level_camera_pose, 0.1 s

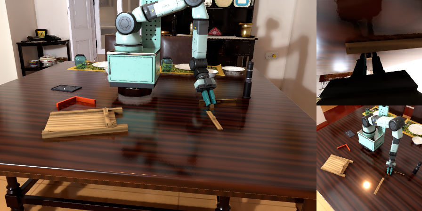R 264 410 1229, 23 74 -63, 94 0 35, 21. Camera 429, 0 33 94, 100 -1 0
R566602557523574437594500535021

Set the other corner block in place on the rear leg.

R566602557523574437594500535000
